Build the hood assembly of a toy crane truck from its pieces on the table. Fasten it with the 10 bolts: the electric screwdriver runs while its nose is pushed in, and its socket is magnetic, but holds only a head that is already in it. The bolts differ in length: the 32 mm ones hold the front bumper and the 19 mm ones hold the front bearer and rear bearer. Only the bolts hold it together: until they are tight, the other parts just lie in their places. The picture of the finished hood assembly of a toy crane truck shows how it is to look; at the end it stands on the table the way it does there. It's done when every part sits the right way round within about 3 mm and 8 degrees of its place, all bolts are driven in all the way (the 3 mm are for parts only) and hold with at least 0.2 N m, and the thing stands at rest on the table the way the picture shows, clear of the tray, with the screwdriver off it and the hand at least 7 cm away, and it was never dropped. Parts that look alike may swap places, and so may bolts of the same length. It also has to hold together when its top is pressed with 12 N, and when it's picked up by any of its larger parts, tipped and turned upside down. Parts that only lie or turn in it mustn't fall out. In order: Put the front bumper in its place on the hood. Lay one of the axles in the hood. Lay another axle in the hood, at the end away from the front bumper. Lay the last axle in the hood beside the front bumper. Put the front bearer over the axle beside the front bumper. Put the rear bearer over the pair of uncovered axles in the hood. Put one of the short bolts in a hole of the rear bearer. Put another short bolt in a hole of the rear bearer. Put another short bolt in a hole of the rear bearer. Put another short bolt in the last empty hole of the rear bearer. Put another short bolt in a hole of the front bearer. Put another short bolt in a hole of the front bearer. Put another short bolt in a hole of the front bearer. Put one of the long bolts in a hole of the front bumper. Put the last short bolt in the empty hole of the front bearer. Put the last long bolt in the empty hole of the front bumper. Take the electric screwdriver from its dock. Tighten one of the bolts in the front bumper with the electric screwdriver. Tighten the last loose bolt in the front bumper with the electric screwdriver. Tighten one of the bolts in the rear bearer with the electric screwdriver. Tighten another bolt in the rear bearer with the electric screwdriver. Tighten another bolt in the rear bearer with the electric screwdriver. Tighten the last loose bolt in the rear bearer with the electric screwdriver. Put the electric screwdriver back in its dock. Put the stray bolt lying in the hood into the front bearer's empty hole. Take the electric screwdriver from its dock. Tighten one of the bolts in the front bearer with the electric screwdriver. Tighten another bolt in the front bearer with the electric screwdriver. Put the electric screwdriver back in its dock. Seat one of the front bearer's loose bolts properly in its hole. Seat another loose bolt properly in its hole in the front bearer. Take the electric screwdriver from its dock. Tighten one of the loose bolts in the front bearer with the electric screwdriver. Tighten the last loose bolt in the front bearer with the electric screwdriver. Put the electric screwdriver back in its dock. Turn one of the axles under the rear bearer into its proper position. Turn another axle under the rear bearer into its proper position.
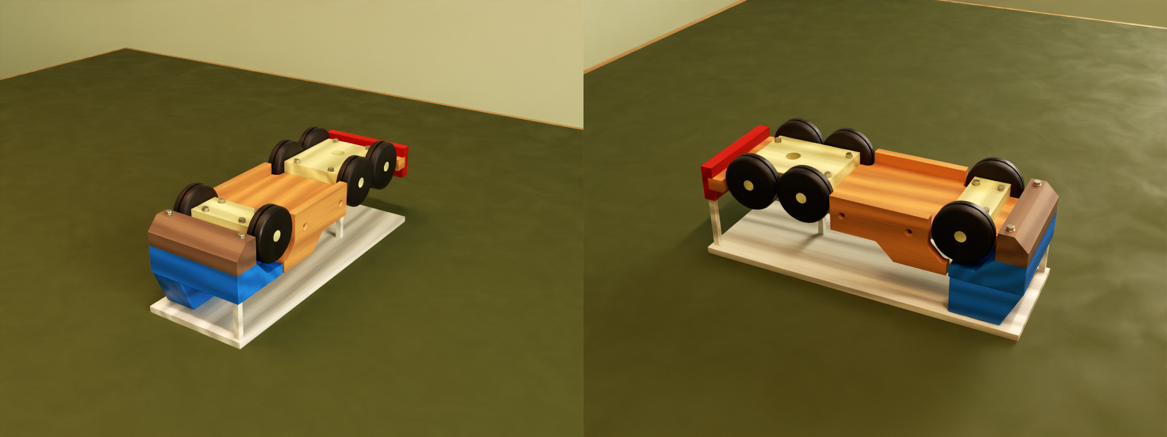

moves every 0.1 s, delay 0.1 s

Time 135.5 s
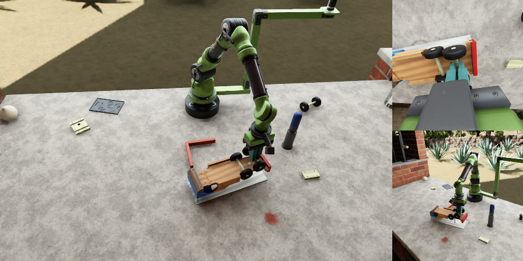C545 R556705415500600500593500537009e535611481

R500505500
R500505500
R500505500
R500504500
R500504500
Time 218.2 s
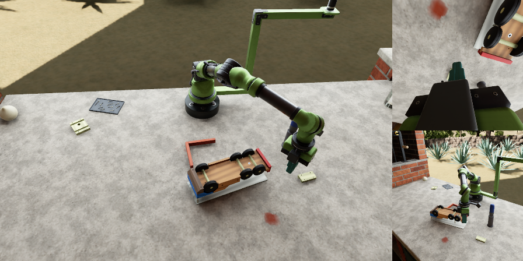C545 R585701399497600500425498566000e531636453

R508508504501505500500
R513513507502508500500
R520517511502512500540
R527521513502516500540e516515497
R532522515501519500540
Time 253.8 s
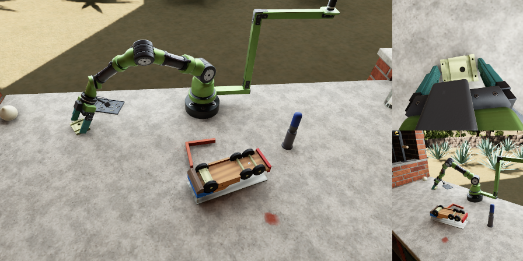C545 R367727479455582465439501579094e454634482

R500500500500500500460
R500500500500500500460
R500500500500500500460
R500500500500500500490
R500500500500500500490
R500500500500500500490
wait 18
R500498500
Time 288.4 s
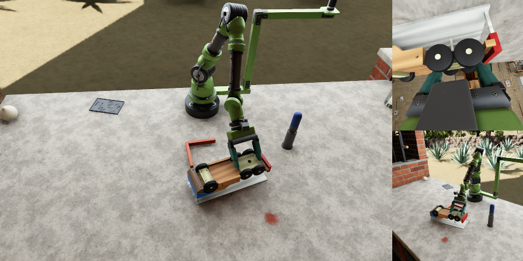C545 R551707411525571434593501536083e535605497

hold
hold
hold
R500501500500500500514
R500501500500500500508
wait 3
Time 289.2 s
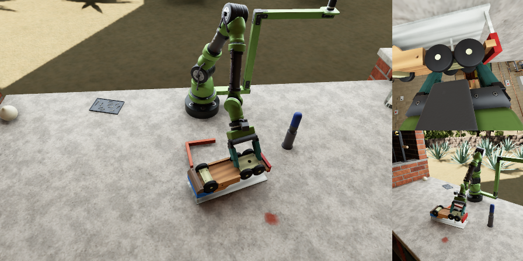C545 R551707411525571434593501536088e536605497

hold
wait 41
R500499500
R500495500
R500489500
R500481500
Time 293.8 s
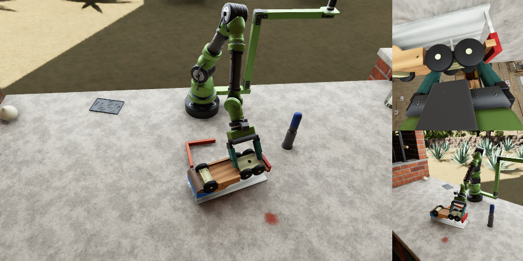C545 R551707411525571434593500536091e535605497

R498476499500498502500
R489476496498493508500
R482479493496489513500
R482487493496488513500
R484493495497490512500
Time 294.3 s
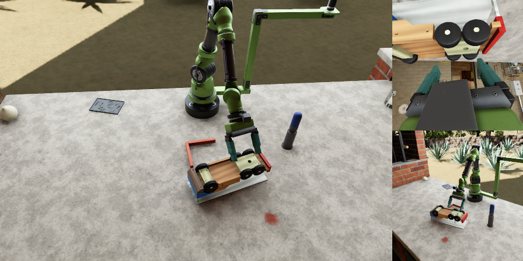C545 R546695409523572434588514546091e519600502

R486495496498491511500
R487495495498491510500
R484496495498489512500
R475497496498484518500
R466498496499480523460
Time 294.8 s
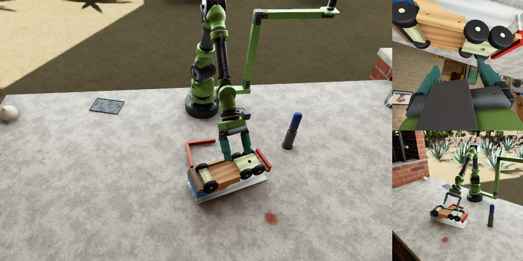C545 R539693407521573435575531559091e517600503

R461500498499478525460
R460503501500476525460
R459505504502476524500
R458507506503476524500
R457508509504476523460
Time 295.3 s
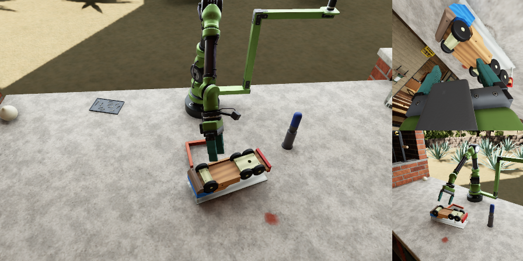C545 R516693407512581442520555581073e515600502

R456509511506475522460
R455510514508475522460
R454511517509475521500
R453512520510475520500
R453512524511475519500
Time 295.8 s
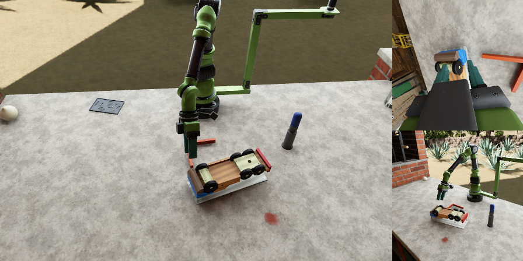C545 R495698413503589455466543584039e513600499

R454512527512475518500
R455512529513475516500
R456510531514476514500
R457509532515477513500
R458508534516477512500
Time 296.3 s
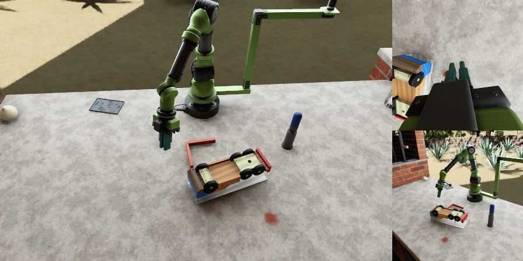C545 R468704430489597477420505559012e509601494

R458508535516477511500
R459507537516478509500
R460506538517479508500
R461506539518479507500
R462506539518479506500
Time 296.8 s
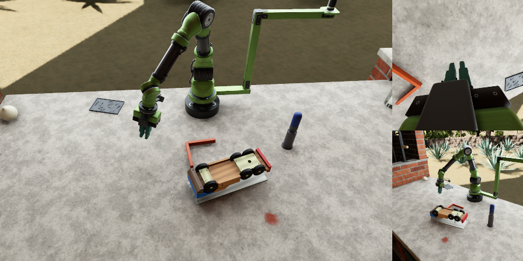C545 R446708450477597499404478519012e504603489

R464505540519480505500
R465504541519480504500
R466503543519480503500
R468503544520480502500e491508486
R469504544521481501500
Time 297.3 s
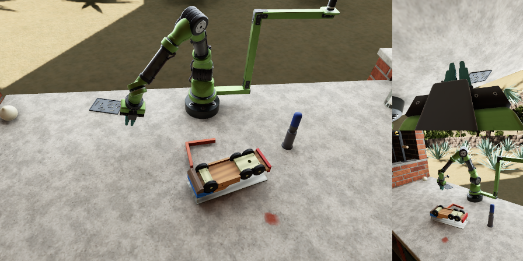C545 R427710472467592522407473473012e499607483

R470504543521481500500
R471505542520482499500
R474506540519484498500
R479506534516487498500
R484505526513490499500
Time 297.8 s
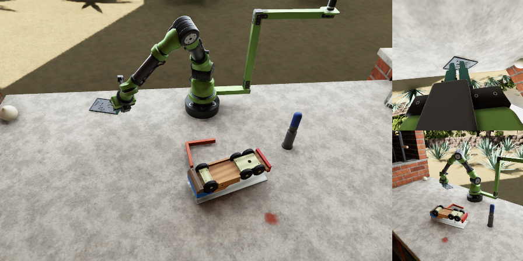C545 R413713493459582540421489440012e492611477

R490504517509493499500
R494503509505496499500
R497501504502498500500
hold
hold
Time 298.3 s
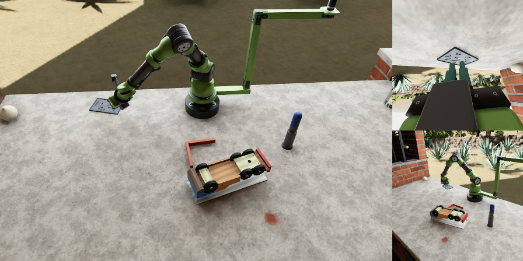C545 R408715501455576547428501430012e488615473

hold
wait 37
R500500500500502500500
R500500501499505499500
R499501502498510497500
R497501502496517496500
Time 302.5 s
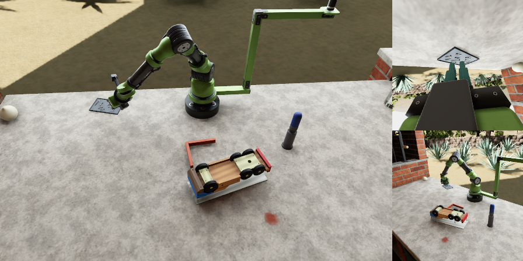C545 R408715502457577548426500433012e487616473

R495502502496524495503
R494502502497530495500
R493503503500533495500
R492503503502534495495
R491503504505534496500
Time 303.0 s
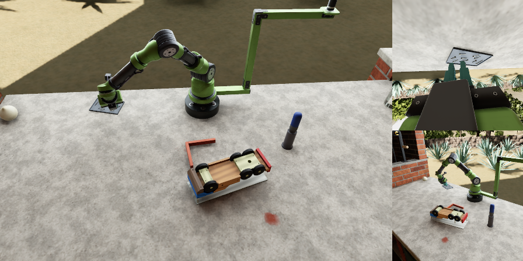C545 R405716503493581558402506479015e470626472

R491504503508534496500
R491505503511533497500
R491506503514532498500
R492507503516529498500
R495508502516524498500
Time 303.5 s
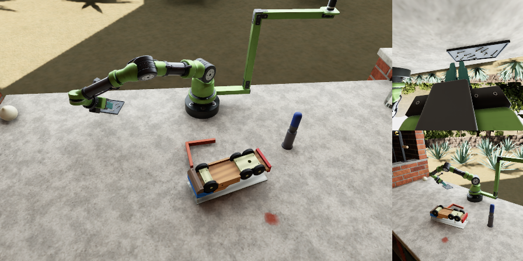C545 R400718505535569564409509540010e450653473

R497508500514518499500
R499507499510512500500
R500505499505507500500
R500502500
hold
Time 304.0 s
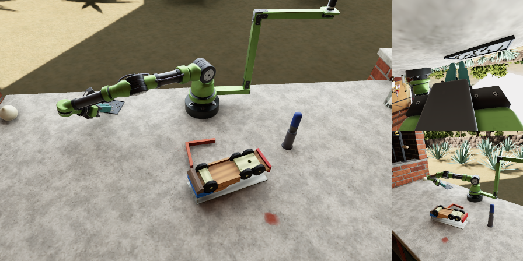C545 R399722505552556565422500563010e443668478

R500500500500500500500
hold
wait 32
R501500501
R503500504
R507501509e506496491
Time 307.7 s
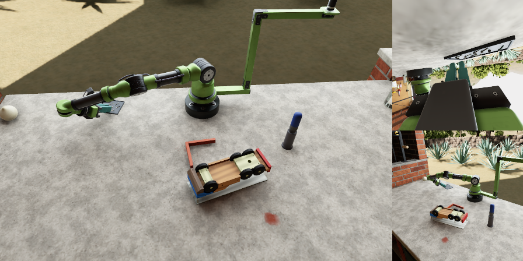C545 R399722505552556565422500563010e443668478

R511503514500501500500
R513505517
R513505518
R511505515
R506506509
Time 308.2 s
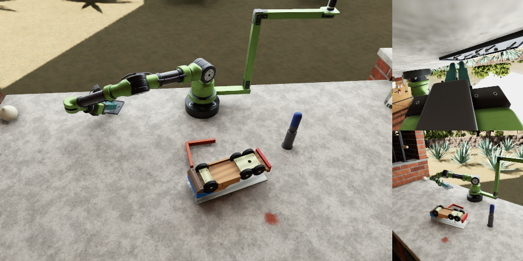C545 R404724512553556564423500563010e446663473

R502505503e501505498
R501503501
hold
R500500500500501500500
hold
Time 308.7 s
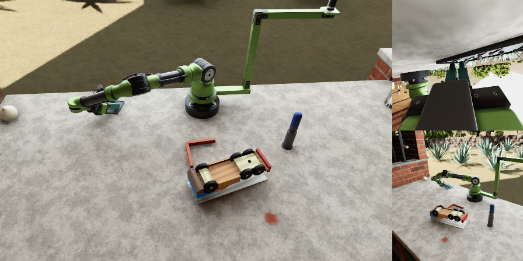C545 R406726515553556564423500563010e447664472

hold
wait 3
R500501500
R500502500
hold
R500501500
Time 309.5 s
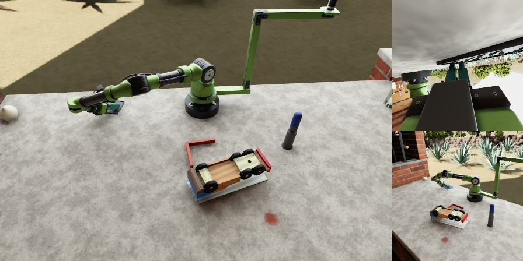C545 R406726515553556564423500564010e447664472

R500502500
hold
R501502500
R501503500
hold
R500500500
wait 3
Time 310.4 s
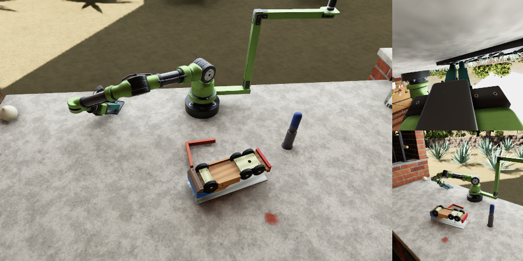C545 R406726515553556564423500564010e447664473

hold
hold
hold
R501500500500500500490
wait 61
R500497500
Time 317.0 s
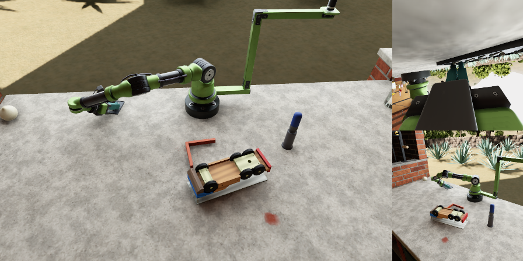C545 R406726515553556564423500564006e447664472

R500493500
R500486498498499499500
R501478495495497497500
R502473485491495495500
R503471472487493493500
